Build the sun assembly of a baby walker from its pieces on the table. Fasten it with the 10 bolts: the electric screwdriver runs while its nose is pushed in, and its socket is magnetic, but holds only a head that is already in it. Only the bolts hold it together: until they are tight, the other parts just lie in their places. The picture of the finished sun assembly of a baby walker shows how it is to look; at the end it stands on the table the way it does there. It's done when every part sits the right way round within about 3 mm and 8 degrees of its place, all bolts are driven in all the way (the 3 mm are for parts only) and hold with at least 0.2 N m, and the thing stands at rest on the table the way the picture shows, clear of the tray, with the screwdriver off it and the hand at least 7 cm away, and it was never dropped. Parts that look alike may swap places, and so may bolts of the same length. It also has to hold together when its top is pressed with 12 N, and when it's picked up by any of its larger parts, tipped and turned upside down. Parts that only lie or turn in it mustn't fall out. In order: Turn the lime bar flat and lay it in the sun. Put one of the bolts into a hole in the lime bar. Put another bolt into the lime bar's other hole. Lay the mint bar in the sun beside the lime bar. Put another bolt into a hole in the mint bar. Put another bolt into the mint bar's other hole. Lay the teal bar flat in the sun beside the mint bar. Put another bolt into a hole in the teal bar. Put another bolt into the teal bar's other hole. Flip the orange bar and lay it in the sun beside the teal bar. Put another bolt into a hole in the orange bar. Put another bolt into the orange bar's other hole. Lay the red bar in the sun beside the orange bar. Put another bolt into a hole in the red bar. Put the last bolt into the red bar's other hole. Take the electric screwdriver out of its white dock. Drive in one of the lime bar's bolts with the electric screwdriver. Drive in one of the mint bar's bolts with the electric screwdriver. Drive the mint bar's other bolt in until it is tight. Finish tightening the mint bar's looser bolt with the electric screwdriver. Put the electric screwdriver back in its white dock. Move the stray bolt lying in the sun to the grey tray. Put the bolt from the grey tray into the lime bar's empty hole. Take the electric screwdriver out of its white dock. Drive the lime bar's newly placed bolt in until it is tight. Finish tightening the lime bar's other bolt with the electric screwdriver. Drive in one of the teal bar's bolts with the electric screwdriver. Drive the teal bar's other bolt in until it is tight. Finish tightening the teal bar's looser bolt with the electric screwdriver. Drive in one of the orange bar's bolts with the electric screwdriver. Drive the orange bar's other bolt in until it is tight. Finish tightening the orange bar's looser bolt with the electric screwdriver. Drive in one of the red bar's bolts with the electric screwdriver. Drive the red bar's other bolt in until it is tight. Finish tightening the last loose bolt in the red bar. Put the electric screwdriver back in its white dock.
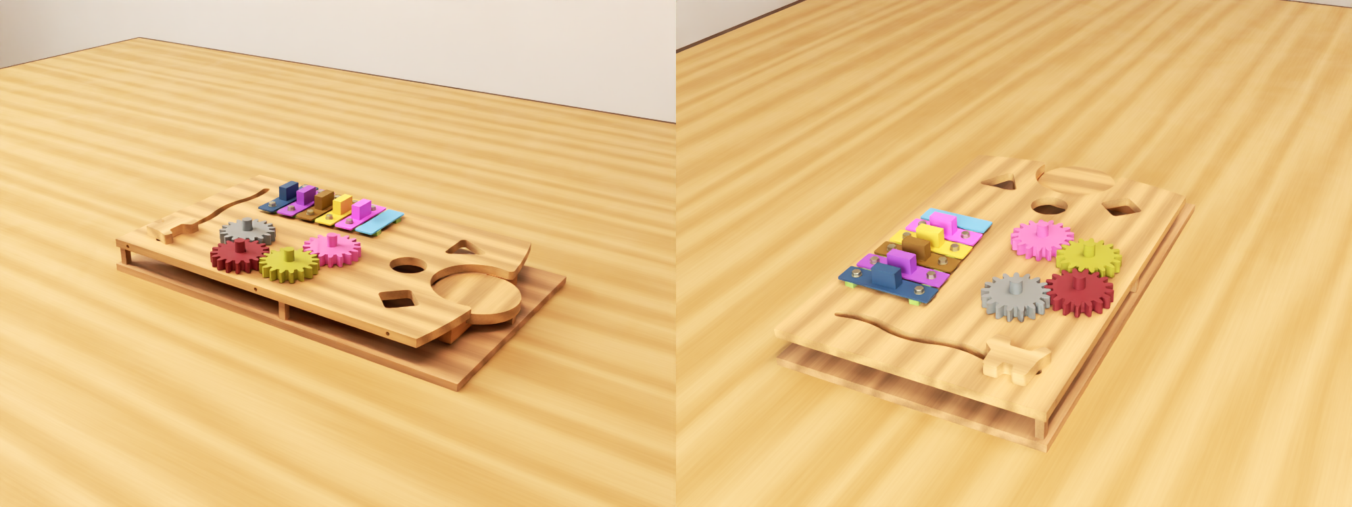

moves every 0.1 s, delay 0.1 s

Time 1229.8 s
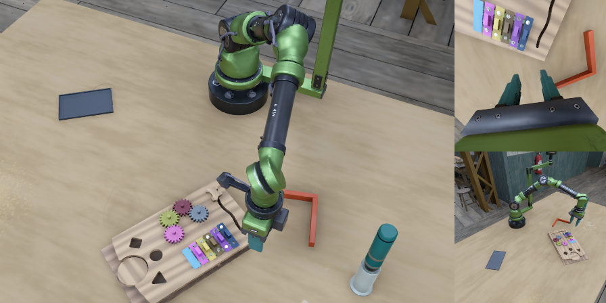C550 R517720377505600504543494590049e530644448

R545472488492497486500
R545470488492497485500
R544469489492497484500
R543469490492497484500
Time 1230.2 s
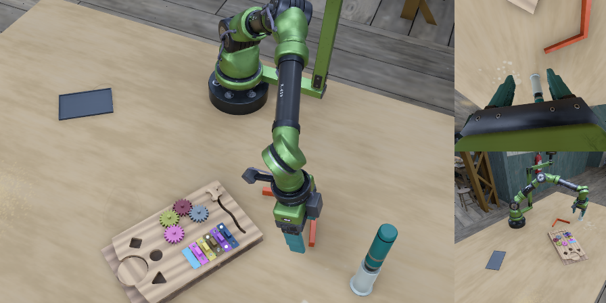C550 R537707371528596492538497592066e528638452

R542472491493498485500
R538479491494500488500
R533485491495502490500
R524489492496502493500
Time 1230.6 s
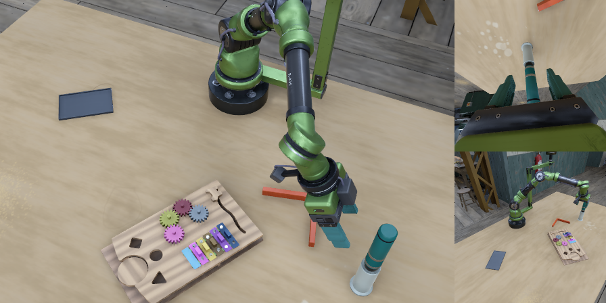C550 R555696367546587483536499593066e528636454

R516492495497501495500
R510496497
R505498498
R501500499500501499500
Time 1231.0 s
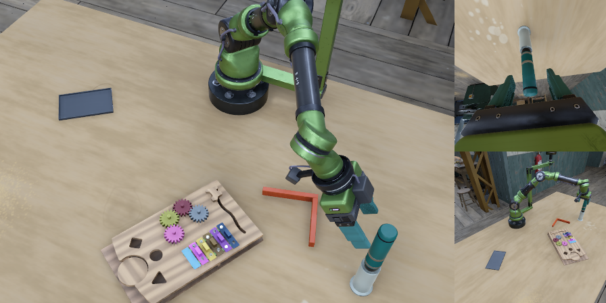C550 R562693365551583479537500593066e529636454

hold
R499500500500500500500
hold
hold
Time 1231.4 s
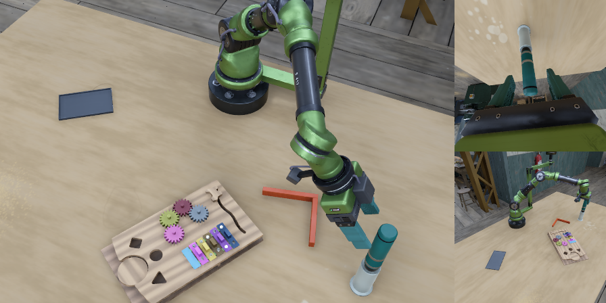C550 R562692365552583479538500593066e529636454

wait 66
R503504499
R507510496
R511518493
R513524491
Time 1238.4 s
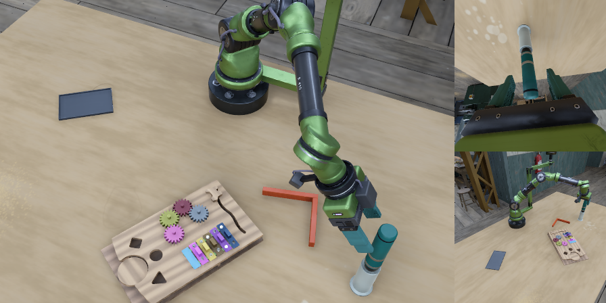C550 R563696363552583479538500593066e530638453

R512523491
R510518493
R507511496
R505506498
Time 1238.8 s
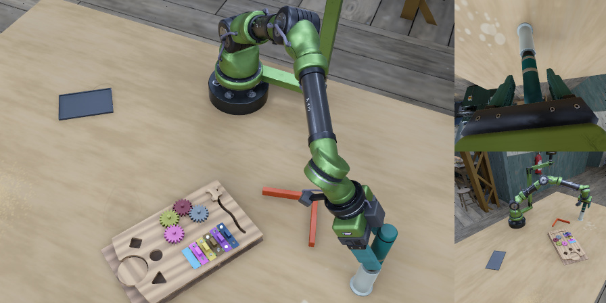C550 R568705360552583479538500593066e532644449

R503503499
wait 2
R500500500500500500460
R500500500500500500460
R500500500500500500460
hold
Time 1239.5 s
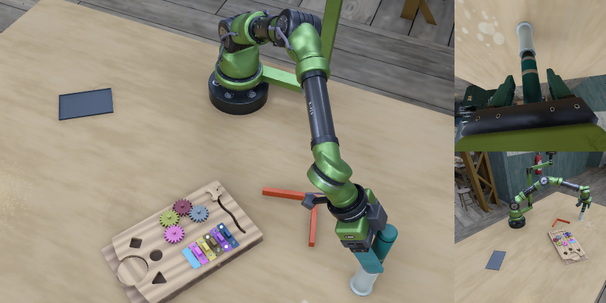C550 R569706360552583479538500593066e533645448

hold
R500500500500500500460
R500500500500500500461
hold
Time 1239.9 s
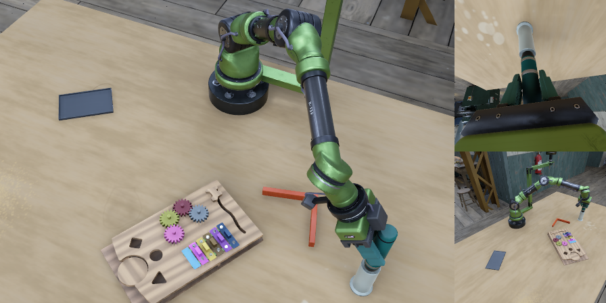C550 R569706360552583479538500593037e533645448

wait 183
R500496500
R500490500
R500477500
R500463499
R500453499
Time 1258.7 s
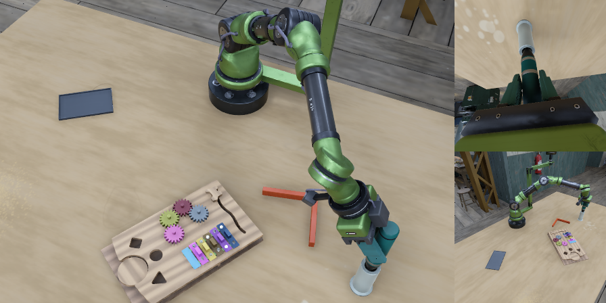C550 R569702360552583479538500593037e533644449

R499448500
R489458501501504500500
R471478503505511500500
R456494505507517500500
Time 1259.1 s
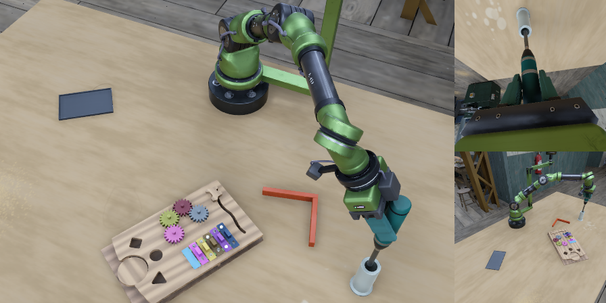C550 R567682360551584479540499592037e529642449

R450501509507519500500
R448503510506520500500
R447504509505520501500
R446505508504521502500
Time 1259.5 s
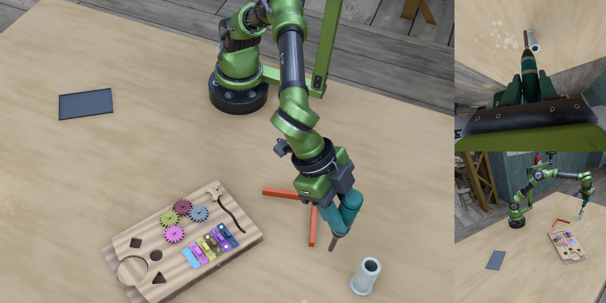C550 R546681363544586474564490576037e525633456

R446506508502522503500
R446506508500521503500
R446504509498520502500
R445504509497519502500
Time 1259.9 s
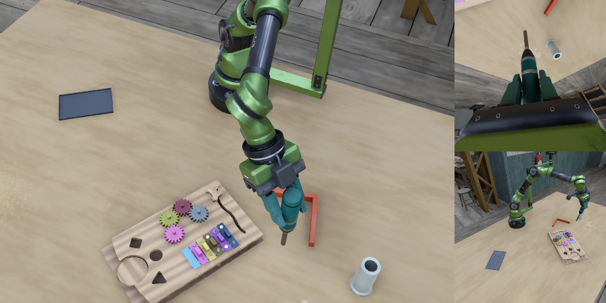C550 R522684367531588464586490551037e522627464

R446504508496519503500
R447505508496523504500
R448505508496529504500
R456506508496528503500
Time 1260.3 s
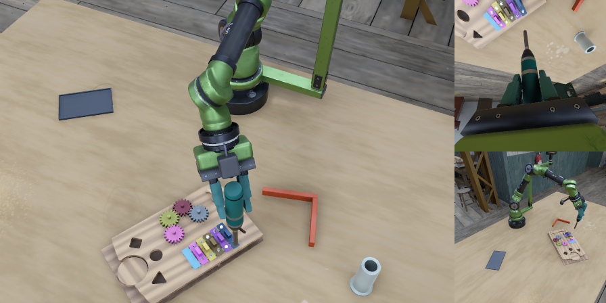C550 R498686371514586451598496521037e520623470

R467509506497522502500e501498504
R480512503498515501500
R491514502
R499513501
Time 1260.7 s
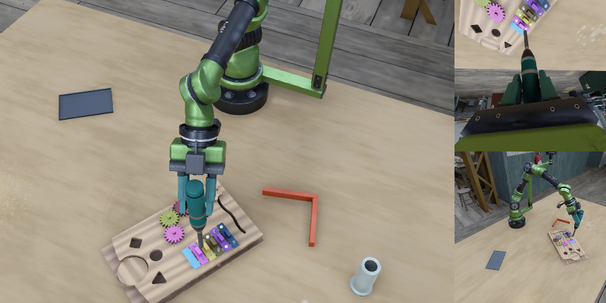C550 R482691374493584446599499487037e522622472

R500509500500500500500
R500504500
R501501500
hold
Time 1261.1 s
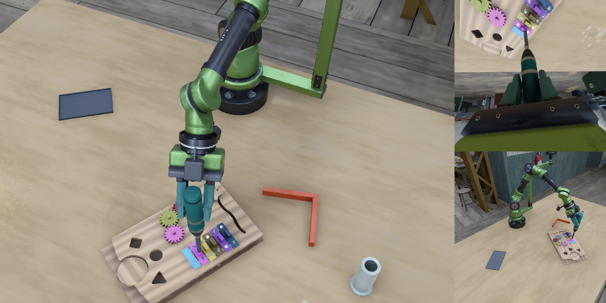C550 R482695374493584446599500486037e522623470

hold
hold
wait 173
R499499499
R498499496
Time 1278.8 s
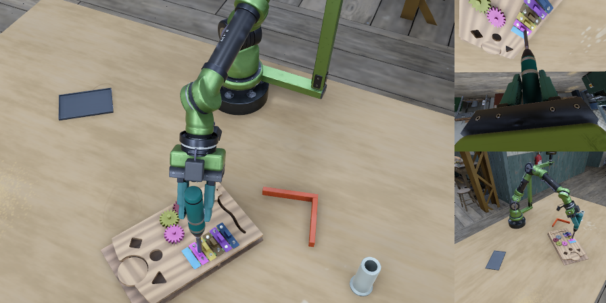C550 R482695374493584446599500486037e522623470

R497499492
R494499488
R493500486
R496504491
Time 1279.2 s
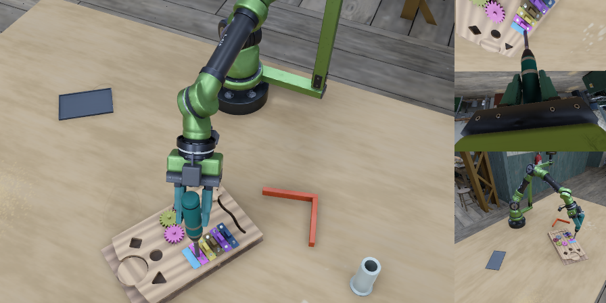C550 R481695371493584446599500486037e522625467

R499506497
R500505500
R500504501
R500503500
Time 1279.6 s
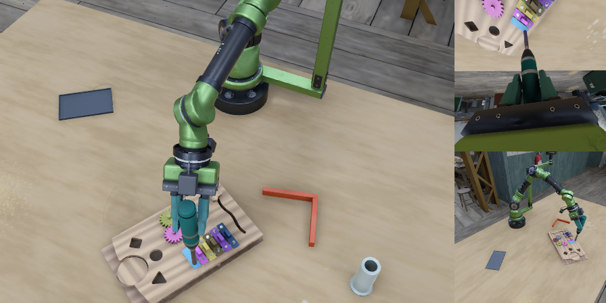C550 R479698368493584446599499486037e521626464

R500502500
R501501500
R501501501
hold
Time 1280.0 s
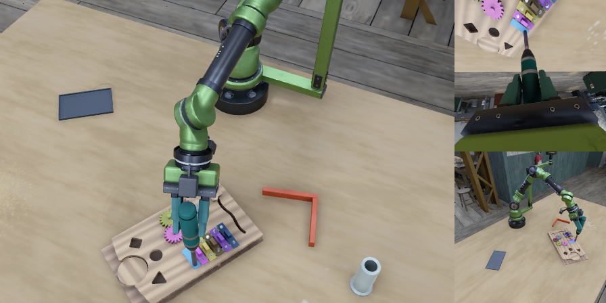C550 R479699369493584446599500486037e521627463

hold
R500500500
hold
hold
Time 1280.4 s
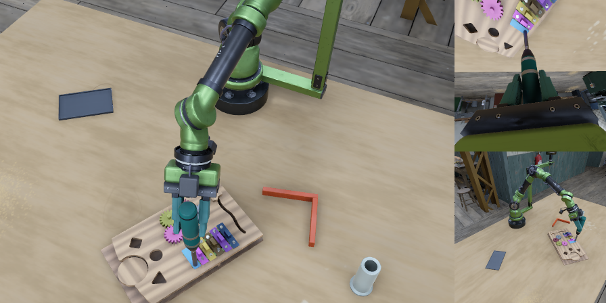C550 R480699369493584446599500486037e521626464

hold
hold
hold
hold
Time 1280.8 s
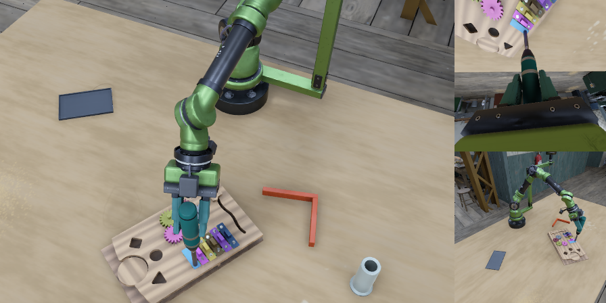C550 R480699369493584446599500486037e521626464

hold
hold
hold
hold
